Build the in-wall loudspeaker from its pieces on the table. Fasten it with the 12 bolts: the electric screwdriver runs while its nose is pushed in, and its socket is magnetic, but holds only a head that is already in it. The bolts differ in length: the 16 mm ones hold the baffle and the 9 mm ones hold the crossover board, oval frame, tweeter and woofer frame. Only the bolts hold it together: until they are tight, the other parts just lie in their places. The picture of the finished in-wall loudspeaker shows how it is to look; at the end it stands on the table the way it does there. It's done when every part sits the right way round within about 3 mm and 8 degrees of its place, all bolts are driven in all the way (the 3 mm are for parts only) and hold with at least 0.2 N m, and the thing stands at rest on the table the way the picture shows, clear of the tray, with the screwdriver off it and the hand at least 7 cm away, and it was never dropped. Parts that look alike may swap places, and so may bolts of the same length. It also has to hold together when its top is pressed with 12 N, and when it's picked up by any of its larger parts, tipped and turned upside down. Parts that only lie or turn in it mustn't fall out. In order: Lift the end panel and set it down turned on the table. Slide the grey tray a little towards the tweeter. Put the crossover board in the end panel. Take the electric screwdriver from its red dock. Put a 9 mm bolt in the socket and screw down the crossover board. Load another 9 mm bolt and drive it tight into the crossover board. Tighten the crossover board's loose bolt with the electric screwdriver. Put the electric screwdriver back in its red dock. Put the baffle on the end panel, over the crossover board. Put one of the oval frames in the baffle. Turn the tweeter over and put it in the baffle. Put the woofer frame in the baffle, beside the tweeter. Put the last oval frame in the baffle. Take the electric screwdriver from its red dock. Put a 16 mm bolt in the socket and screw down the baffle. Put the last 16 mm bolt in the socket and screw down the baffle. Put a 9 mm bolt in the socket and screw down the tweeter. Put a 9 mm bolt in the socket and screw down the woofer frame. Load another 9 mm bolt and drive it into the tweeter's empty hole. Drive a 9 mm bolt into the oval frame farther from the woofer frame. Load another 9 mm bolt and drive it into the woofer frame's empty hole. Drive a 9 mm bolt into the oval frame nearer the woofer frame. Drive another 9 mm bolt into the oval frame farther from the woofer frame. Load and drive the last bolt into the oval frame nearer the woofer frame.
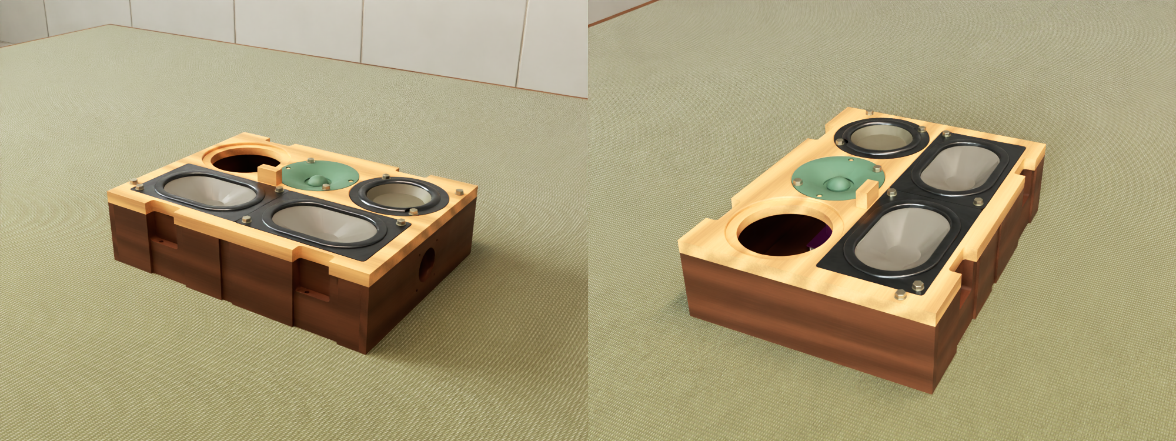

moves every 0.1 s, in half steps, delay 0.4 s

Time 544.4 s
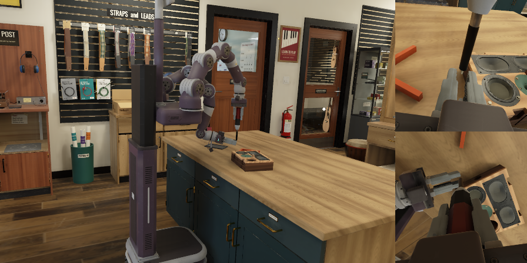C511 R565578744499600500600501495032e530475705 L565616744597524497497500400011e517534746

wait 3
L494498500
R497494499 L487496498
R497492499 L481498506501498504503
L479502520500494513500
R501496497 L481508536498490524497
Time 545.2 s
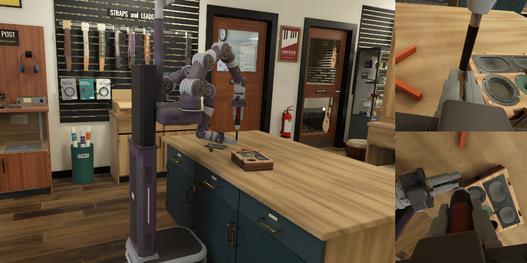C511 R565578744499600500600501495032e530475705 L565616744597524497497500400011e517534746

R504500494500502500500 L476514548497486535500
R505500490 L470518561498484543500
R506500487500504500500 L464520569494480551500
R508500487500504500500 L460522575491476554500
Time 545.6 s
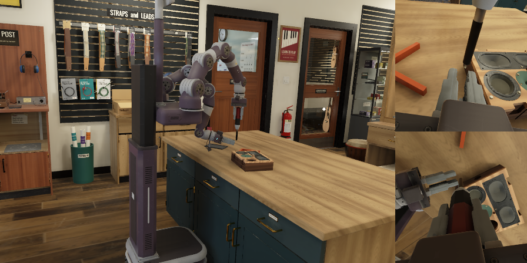C511 R565577744499600500600501495032e530475704 L562616746596528499499500400014e516532747

R510502486500506500500 L457522578490474556500
R513504483499506498500 L454522577488474557500
R514508480499506498500 L452518576485474556503
R516510478500506500500 L451516574483474556500
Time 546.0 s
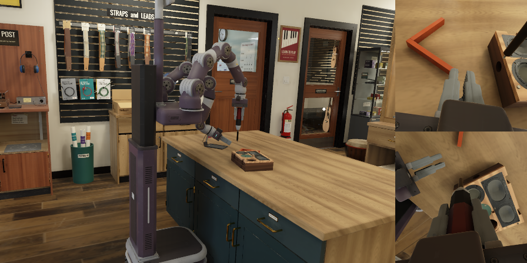C511 R566578743499600500600501494032e531475704 L557619756586550507508499400010e517520755

R515510476500508500500 L452514571481472555497
R516510478500508500500 L454514571478472554500
R514512480500506500500 L454514571476472553500
R513510483499506498500 L453514573475472551500e503514571
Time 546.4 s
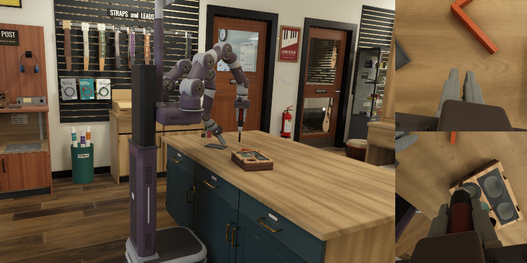C511 R570580739500600500599500489032e533476703 L547625775554583514529498404013e515507766

R513510483499506498500e514508497 L451516578475470544500
R511510483500506500500 L451518580476470536500
R506512485 L454524575480470528503
R504504492500502500500 L462520568486472520500
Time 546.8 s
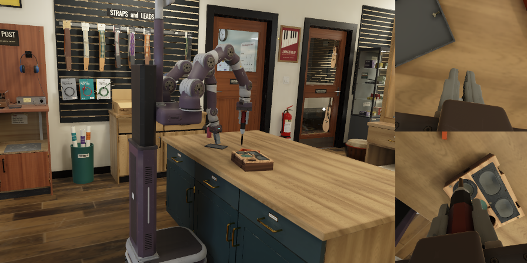C511 R573583735499600500599501484032e536477701 L538628790517598508547499412010e514503778

R500510494 L469522557488476515497
R501508496 L477516544491482510497
R501508497 L483510531494488506500
R499506496 L489506518498494505500
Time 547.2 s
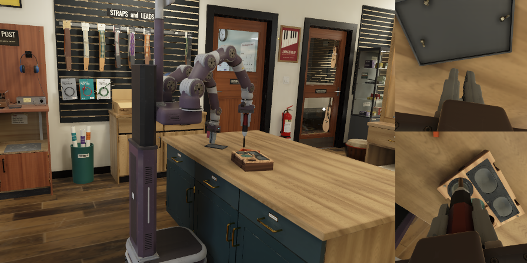C511 R576586732500600500598500481032e538479700 L528632806490599491565499424012e511511794

hold
L496498499500498500500
hold
R499496498 L499498498500500500503
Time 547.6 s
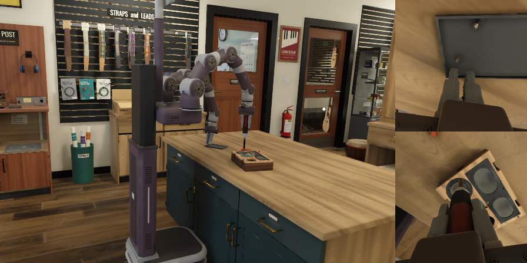C511 R576588732499600500598501480032e539480701 L523636816484597481574499433010e507520802

hold
L499498498502500499497
L499496498502500499500
hold
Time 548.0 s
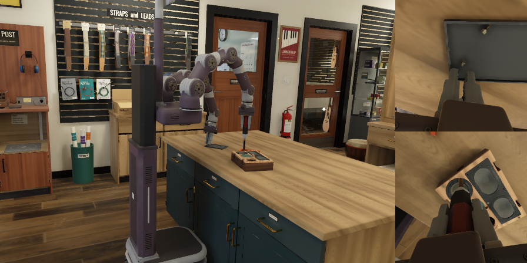C511 R576589731499600500598501480032e539481701 L522636818483597480576500435010e506521803

hold
hold
hold
L497498499500500500503
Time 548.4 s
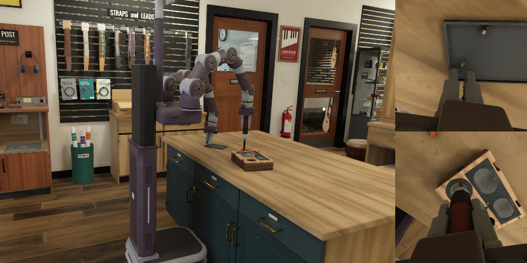C511 R576589731499600500598501480032e540481701 L522636818483597481576500435010e506521803

hold
L499498498500500500497
hold
hold
hold
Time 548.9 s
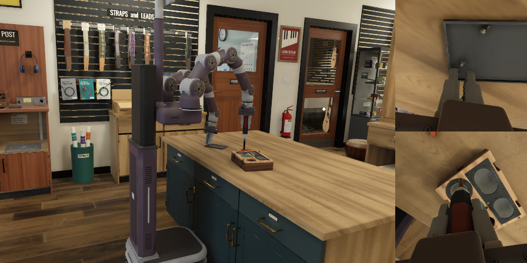C511 R576589731499600500598501480032e540481701 L522636817483597481576500435014e506521803

hold
hold
hold
L497498499500500500503
hold
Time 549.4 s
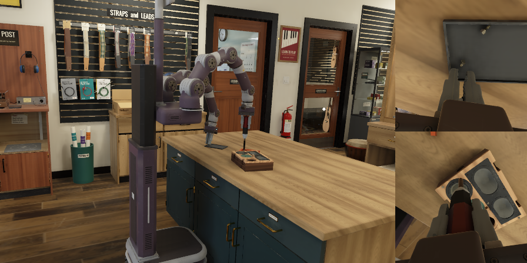C511 R576589731499600500598501480032e540481701 L522636817483597480576500435011e506522803

R499496496 L499502498500500500497
R497498492 L499506498
R497498492 L499508498
R498498494 L497510499
R499498496 L497508499
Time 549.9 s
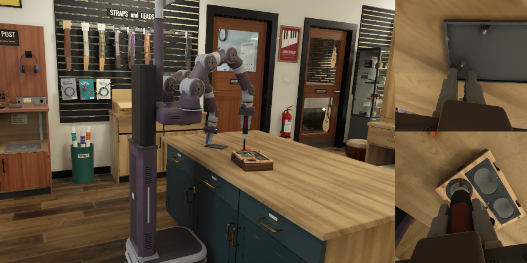C511 R576589731499600500598501480032e540481701 L522636818483597480576500435014e506522803

R499502496 L499504498
L499502498502498499503
R499502498 L499500498502498499503
L497500499500500500503
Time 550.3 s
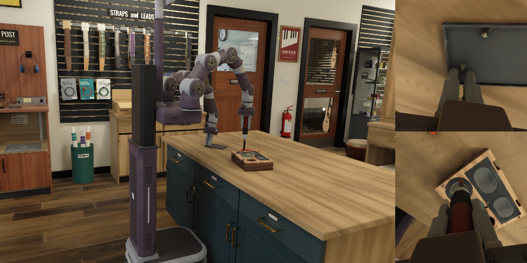C511 R576589731500600500598500480032e540481701 L522638818483597480576500435011e506524803

L497500499500500500497
L497500499500500500500
hold
hold
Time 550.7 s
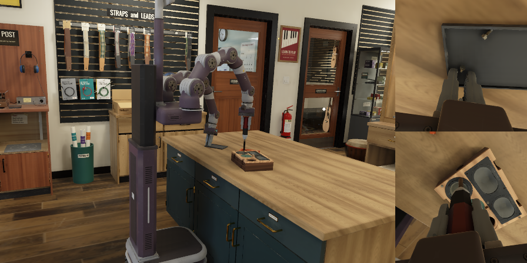C511 R576590730499600500598501480032e540481701 L522639818483597481576500435013e506524803

hold
R499500498502502499500
L497500499500500500503
L497500499500500500503
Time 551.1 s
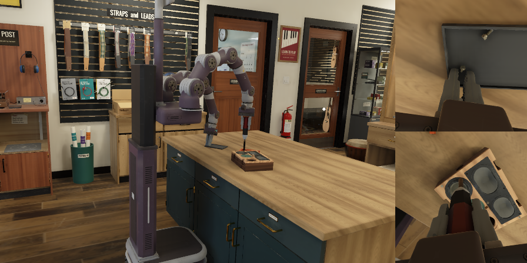C511 R576590730499600500598500480032e540481701 L522639818483597480576500435010e506524803

R497494499 L497500499500500500497
hold
R497496499 L497500499500500500497
R499500498
R499504498 L497498499500500500497
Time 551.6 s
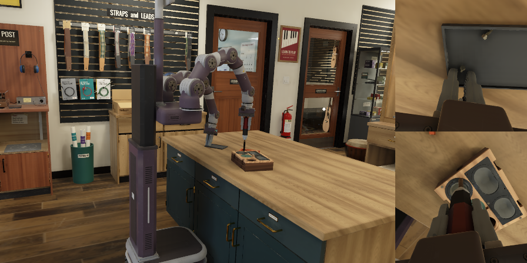C511 R576591730499600501598501479032e540481701 L522639818483597480576500435012e506524803

R499506498
R497504499
R499506498 L499498496500500500508
R499506498
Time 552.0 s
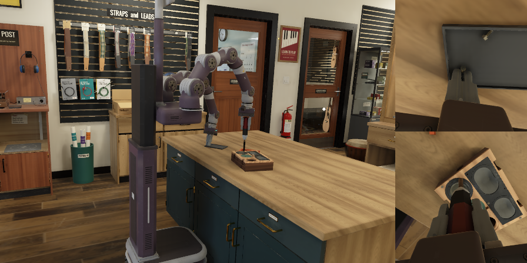C511 R576591730500600500598500479032e540481701 L522639818483597480576500435002e506524803

hold
hold
hold
hold
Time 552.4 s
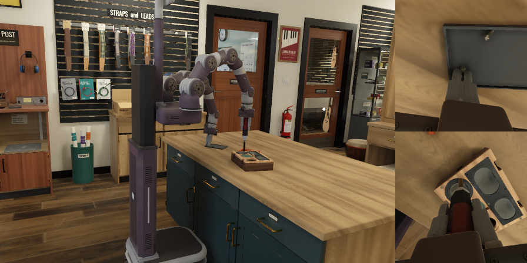C511 R576592730500600500598500479032e540482701 L522639818483597480576500435002e506524803

hold
R497504499
hold
R499506498
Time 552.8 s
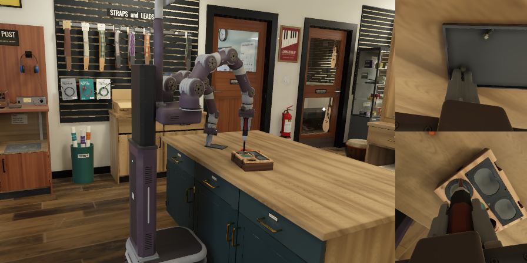C511 R576592730499600500598501480032e541482701 L522639818483597480576500435002e506524803

L499494498
L499488498
L500484500
L499484498
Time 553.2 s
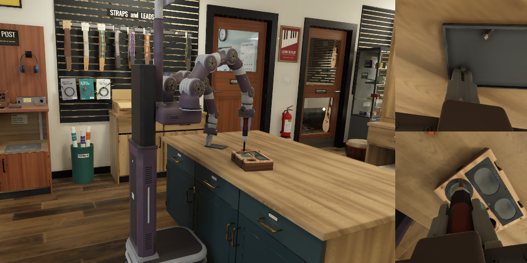C511 R576592731500600500598500479032e541482701 L522639818483597480576500435002e506524803

L499486498
L499490498
hold
hold
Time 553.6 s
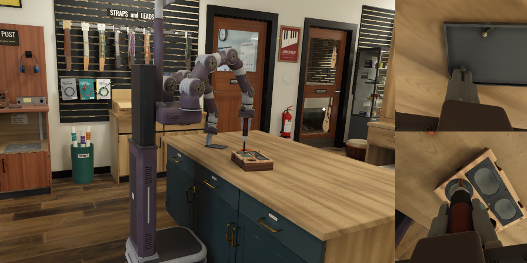C511 R576592730499600500598501479032e541483701 L522637818484597480576500435002e506523803

R499504498
hold
hold
R497504499
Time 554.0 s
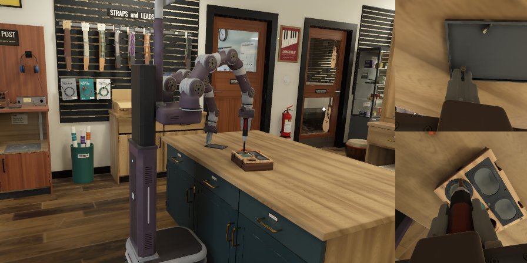C511 R576593730499600500598501479032e541483701 L522636818483597480576500435002e506521803

hold
R499504498
R499504498
hold
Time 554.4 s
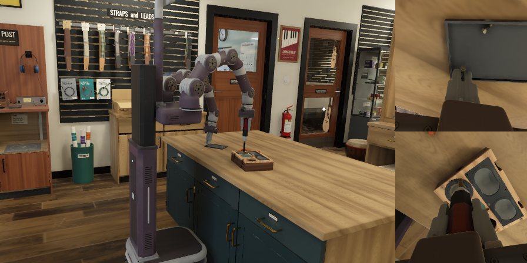C511 R576593730499600500598501479032e541483701 L522636818483597480576500435002e506521803

hold
R499504498
hold
R499504498
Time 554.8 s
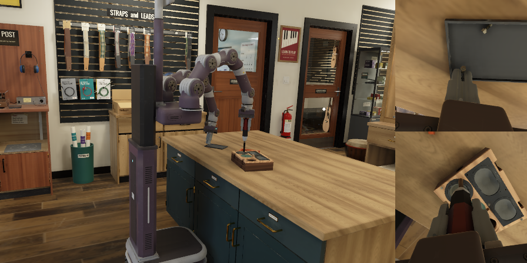C511 R576593731499600500598501479032e541483702 L522636818483597480576500435002e506521803

hold
hold
hold
hold
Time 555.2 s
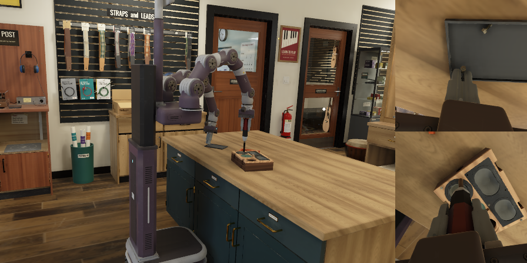C511 R576593731499600500598501481032e541483702 L522636818483597480576500435002e506521803

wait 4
L499498498500500500490
R499496498 L507492485503506497500
R497484499 L518484466508514493500
R497472499 L527474444515522489500
R496460499 L534464427518526483500
